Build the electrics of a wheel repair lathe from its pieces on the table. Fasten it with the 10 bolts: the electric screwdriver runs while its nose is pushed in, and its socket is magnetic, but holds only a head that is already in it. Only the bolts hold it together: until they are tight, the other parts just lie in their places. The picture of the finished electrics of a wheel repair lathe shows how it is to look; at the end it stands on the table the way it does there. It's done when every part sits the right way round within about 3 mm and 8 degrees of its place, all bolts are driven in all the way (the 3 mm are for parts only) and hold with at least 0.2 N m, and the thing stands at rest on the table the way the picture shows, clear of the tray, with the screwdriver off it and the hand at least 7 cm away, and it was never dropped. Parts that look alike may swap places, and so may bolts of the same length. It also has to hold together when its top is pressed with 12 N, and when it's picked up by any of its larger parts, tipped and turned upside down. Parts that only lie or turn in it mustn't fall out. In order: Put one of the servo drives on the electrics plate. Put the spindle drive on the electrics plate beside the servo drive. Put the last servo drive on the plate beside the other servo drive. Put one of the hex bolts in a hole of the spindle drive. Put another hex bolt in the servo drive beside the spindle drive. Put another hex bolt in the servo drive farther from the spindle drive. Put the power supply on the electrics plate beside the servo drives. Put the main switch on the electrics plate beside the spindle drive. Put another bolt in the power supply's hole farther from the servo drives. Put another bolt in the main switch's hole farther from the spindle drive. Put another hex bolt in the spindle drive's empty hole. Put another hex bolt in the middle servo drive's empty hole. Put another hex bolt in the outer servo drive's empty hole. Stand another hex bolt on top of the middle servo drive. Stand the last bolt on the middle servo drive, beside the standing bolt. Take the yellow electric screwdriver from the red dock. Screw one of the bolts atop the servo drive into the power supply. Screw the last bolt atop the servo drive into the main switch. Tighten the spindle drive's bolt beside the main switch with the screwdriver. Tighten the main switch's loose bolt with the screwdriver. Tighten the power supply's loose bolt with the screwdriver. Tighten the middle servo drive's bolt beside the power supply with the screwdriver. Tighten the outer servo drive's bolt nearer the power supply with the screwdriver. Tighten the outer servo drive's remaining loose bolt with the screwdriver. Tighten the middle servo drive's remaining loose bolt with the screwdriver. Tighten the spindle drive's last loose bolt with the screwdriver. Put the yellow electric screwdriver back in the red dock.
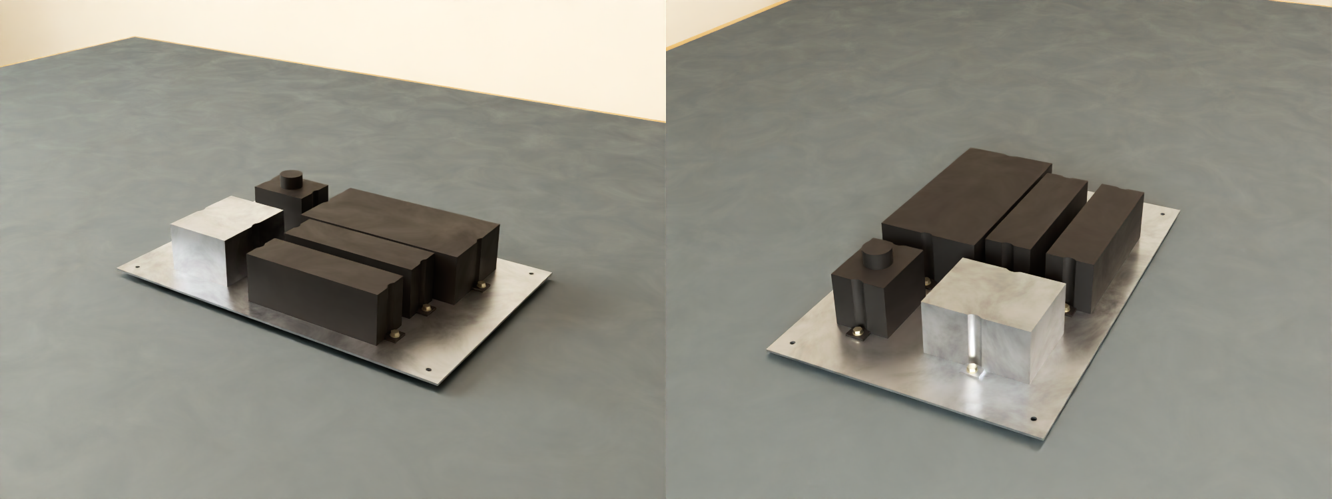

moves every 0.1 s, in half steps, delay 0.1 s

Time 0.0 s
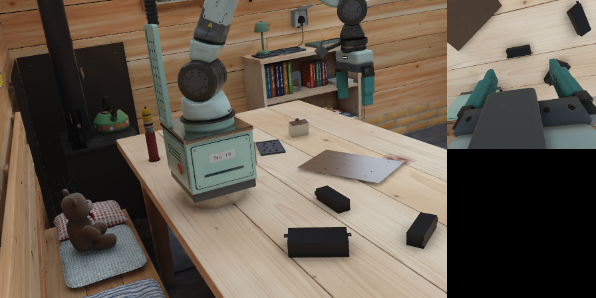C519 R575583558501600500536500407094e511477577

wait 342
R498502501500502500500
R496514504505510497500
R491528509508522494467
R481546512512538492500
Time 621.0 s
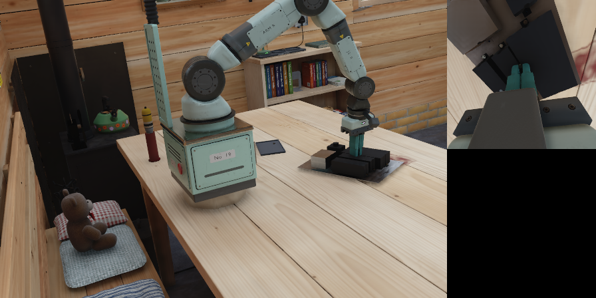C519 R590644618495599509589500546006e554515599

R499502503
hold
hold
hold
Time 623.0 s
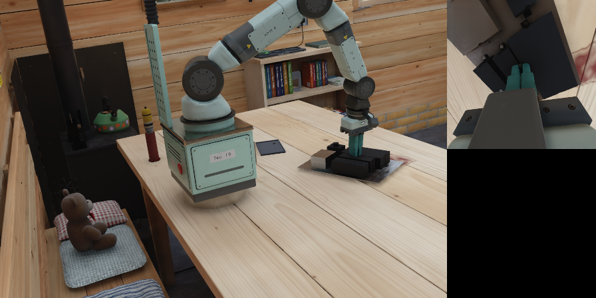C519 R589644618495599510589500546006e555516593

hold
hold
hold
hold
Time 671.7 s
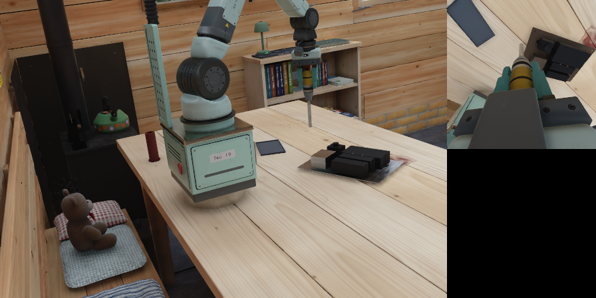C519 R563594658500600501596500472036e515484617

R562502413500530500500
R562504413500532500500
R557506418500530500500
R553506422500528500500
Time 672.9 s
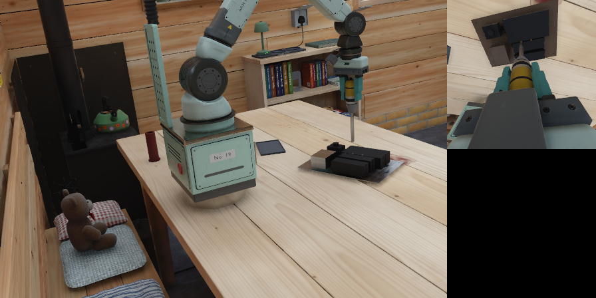C519 R588598621500600500574500432036e528488605

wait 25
R500502500
R499508498
R497514499498500501500
R498520501
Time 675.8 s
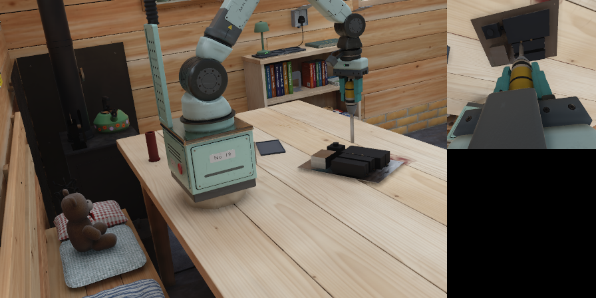C519 R588599621500600500574500432036e528488605

R500524500
R502524499
R502520499
R500516500
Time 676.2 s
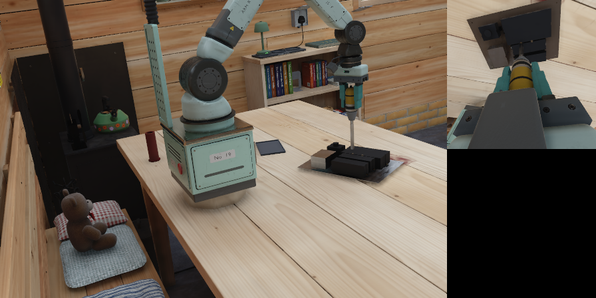C519 R588605621499600499574500432036e531491606

R500508500
hold
hold
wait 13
R498502501
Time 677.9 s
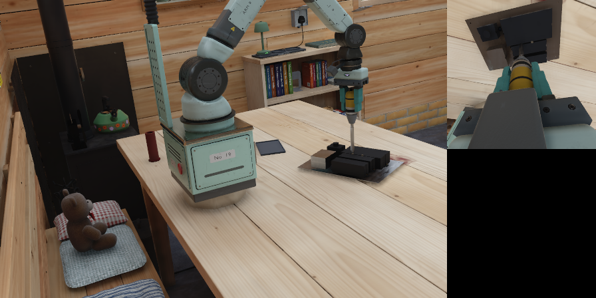C519 R588607621500600499574500432036e532492607

R498504501
R499506503
R501508502
R500508500
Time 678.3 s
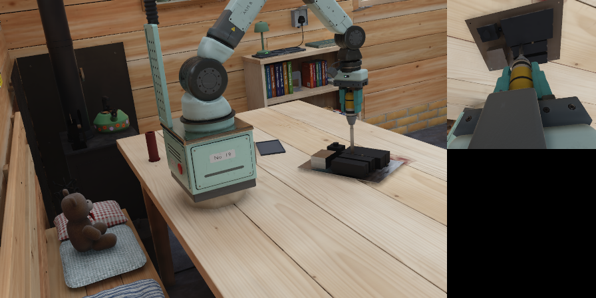C519 R588608621500600499574500432036e532492607

R499510498
R499512498
R499512498
hold
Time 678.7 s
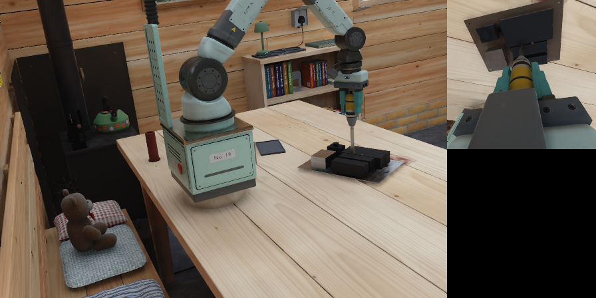C519 R588609621500600499574500432036e533493607

R498510501
R500498500
hold
hold
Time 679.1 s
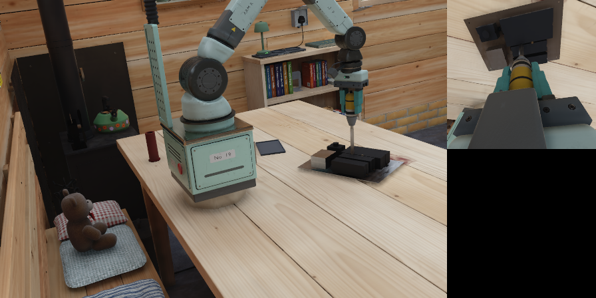C519 R588609621499600499574500433036e533493607

R500504500500500500500
hold
hold
hold
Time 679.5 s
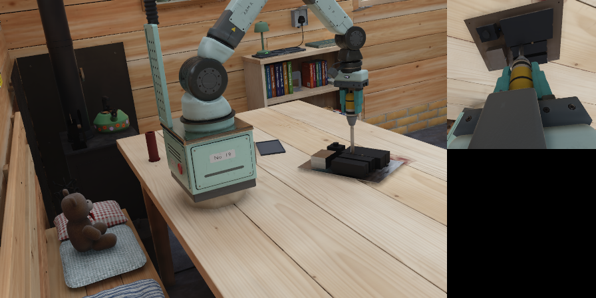C519 R588609621499600499574500433036e533493607

hold
hold
hold
hold
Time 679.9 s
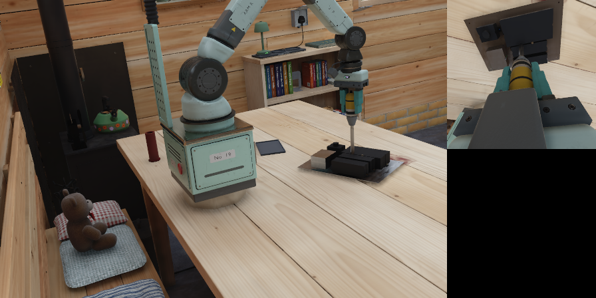C519 R588609621499600499574500433036e533493607

hold
hold
hold
hold
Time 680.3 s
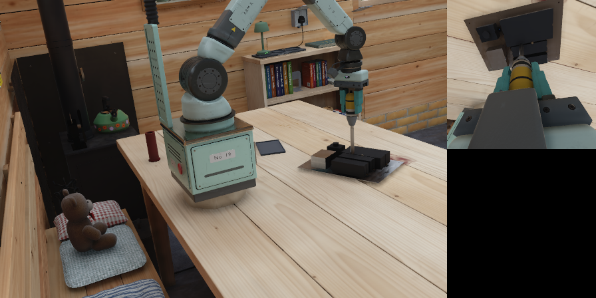C519 R588609621499600499574500433036e533493607

hold
R500506500
hold
hold
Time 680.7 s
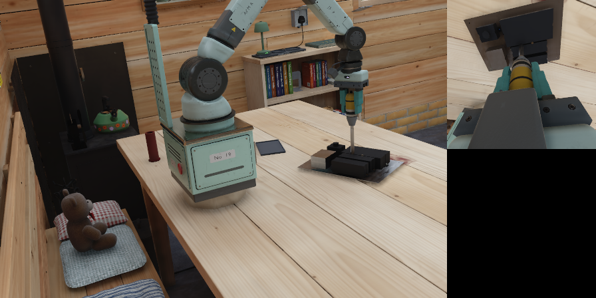C519 R588609621499600499574500433036e533493607

R498504501
hold
R497506499
R499506498
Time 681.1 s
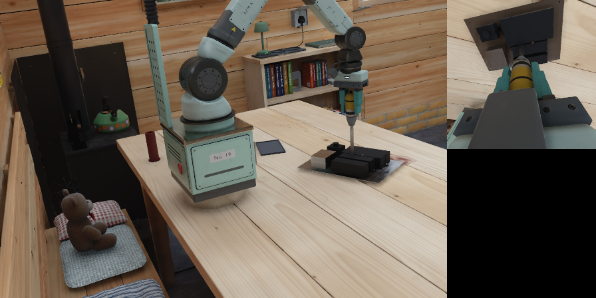C519 R588609621499600499574500433036e533493607

hold
R500506496
R501506497
hold
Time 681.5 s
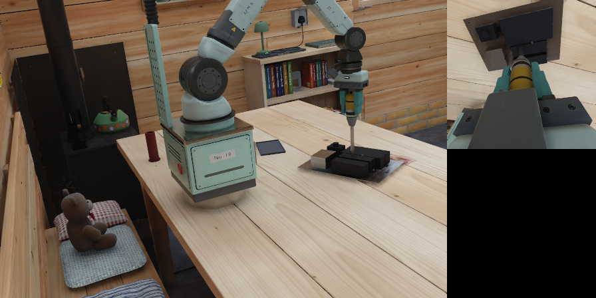C519 R588609621499600499574500433036e533493607

R501506502
hold
hold
R498506501
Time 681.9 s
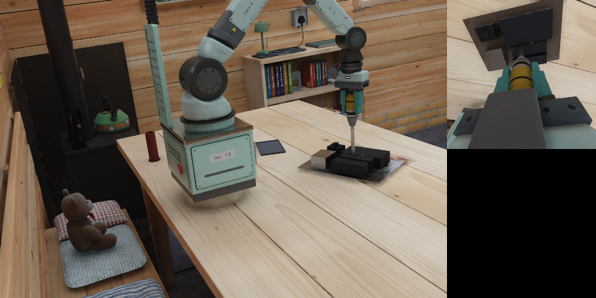C519 R589609621499600498574500433036e533493608

hold
hold
R498506501
hold
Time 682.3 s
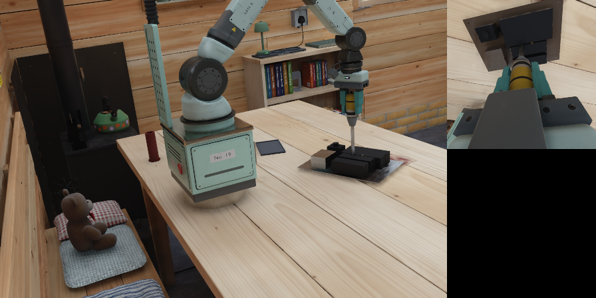C519 R588609621499600499574500433036e533493608

hold
Re507502487
hold
hold
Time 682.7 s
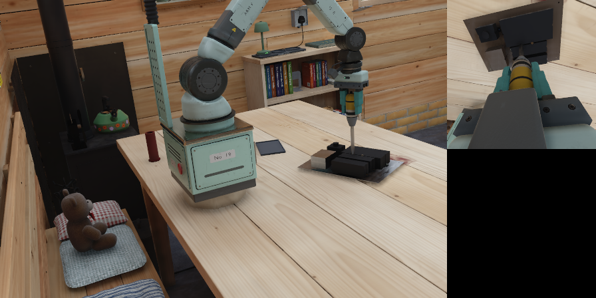C519 R588609621500600499574500433036e533493606

hold
hold
hold
hold
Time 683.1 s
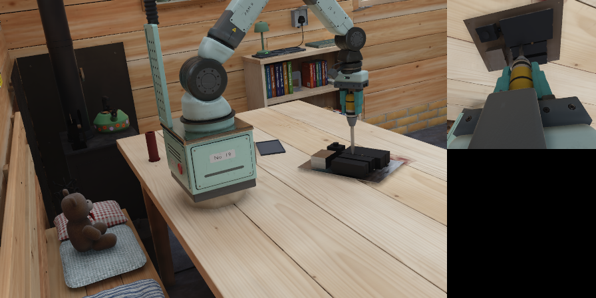C519 R588609621499600499574500433036e534493606

hold
hold
hold
R500500500
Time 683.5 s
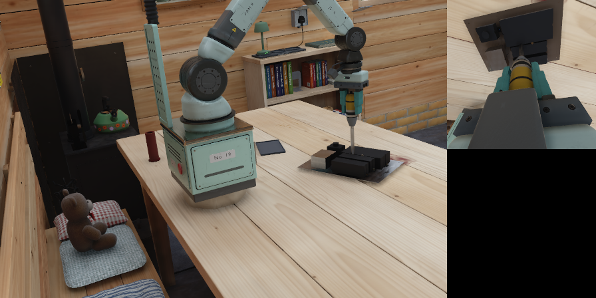C519 R588609621499600499574500433036e534493606

R500496500
R498492501
R498490501
R499482503
